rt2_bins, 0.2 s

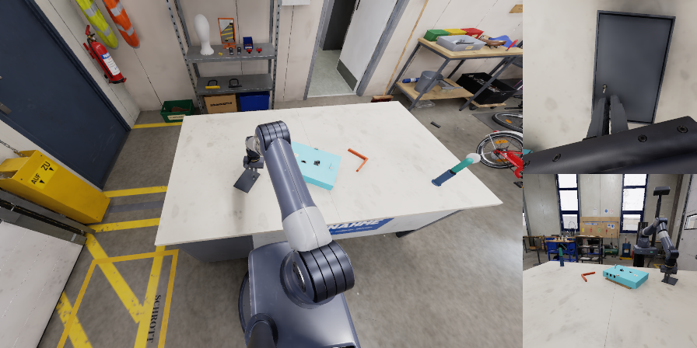R 613 127 17, -14 3 -99, 21 98 0, 6. Base. Head -6 54. Camera 15 147 842, 58 -6 -81, -10 -99 0

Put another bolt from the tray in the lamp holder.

0 128 128 132 128 128 156 244 128 128 128 128 128
